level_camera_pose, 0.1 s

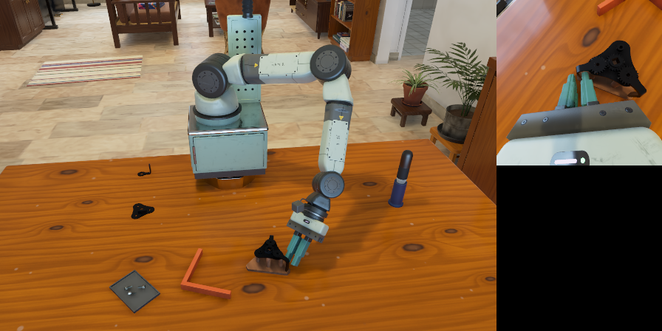R 108 782 739, -45 71 -55, -78 -2 62, 13. Camera 817, -1 55 84, 100 1 0
R527695435455571445422498562013

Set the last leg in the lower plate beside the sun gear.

R529692438
